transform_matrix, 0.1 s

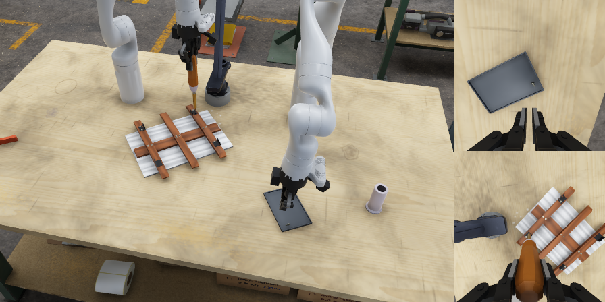R 138 -52 253, 0 1 -100, 99 -13 -1, 30. L 530 316 99, -1 -9 -100, 100 7 -1, 8. Camera 1254 307 1014, -69 -15 -71, -21 98 0
right matrix: 0.134 0.991 -0.004 0.138 0.991 -0.134 0.010 -0.052 0.009 -0.006 -1.000 0.253; gripper: 0.030
left matrix: -0.073 0.997 -0.006 0.530 0.993 0.072 -0.091 0.316 -0.091 -0.012 -0.996 0.099; gripper: 0.008

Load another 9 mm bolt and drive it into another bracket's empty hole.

right matrix: 0.134 0.991 -0.004 0.138 0.991 -0.134 0.011 -0.052 0.010 -0.006 -1.000 0.254; gripper: 0.000
left matrix: -0.301 0.954 -0.001 0.537 0.953 0.300 -0.045 0.320 -0.043 -0.015 -0.999 0.089; gripper: 0.009
